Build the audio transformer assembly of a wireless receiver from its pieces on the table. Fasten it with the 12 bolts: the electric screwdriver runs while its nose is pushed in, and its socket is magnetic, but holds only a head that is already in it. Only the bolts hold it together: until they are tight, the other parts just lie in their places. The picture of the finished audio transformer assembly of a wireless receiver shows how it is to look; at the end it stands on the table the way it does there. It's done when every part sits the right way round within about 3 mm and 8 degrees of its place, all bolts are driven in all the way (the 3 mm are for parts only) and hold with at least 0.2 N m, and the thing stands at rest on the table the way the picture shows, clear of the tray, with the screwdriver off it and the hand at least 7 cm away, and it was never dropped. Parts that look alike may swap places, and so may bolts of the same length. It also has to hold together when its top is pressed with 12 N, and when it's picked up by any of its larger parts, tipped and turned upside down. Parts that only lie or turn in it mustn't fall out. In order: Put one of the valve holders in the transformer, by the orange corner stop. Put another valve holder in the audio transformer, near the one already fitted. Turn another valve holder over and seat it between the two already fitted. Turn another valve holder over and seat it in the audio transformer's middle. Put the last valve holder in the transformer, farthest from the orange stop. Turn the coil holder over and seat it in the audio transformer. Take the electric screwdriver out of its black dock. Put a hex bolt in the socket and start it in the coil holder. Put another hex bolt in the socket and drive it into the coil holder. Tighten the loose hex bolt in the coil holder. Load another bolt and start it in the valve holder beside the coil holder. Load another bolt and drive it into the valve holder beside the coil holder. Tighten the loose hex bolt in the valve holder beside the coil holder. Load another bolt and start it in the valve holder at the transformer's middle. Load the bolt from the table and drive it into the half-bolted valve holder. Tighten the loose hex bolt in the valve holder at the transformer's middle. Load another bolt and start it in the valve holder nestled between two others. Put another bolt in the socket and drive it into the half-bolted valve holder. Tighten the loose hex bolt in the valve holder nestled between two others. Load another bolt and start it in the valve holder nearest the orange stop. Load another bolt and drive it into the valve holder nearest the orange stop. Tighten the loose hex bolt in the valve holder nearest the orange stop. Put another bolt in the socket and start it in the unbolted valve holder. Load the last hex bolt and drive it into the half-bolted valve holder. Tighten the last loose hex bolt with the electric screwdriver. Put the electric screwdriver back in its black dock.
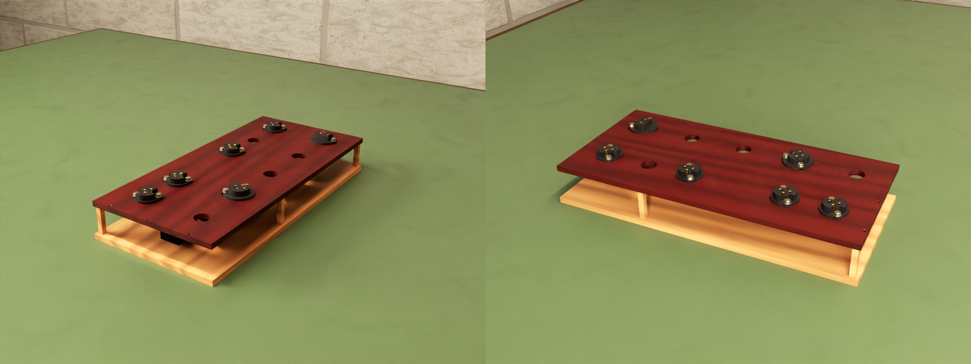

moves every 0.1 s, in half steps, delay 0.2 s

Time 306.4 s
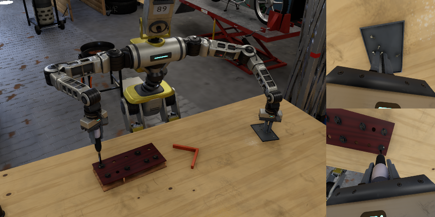C534 R426714511500600500442500418034e375662562 L639759586500600500402500517008e612671644

hold
hold
hold
hold
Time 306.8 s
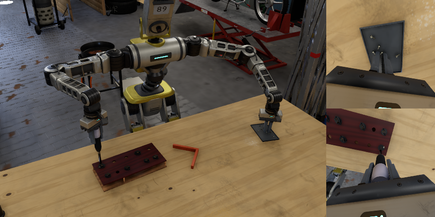C534 R426714511500600500442500418034e375662562 L639759586500600500402500517009e612671644

hold
hold
hold
hold
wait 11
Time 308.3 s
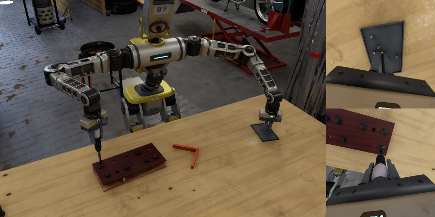C534 R426714511500600500442500418034e375662562 L639759586500600500402500517009e612671644

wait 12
L500500500500500500492
hold
hold
R500502500 L500496500
R501508502 L498490501
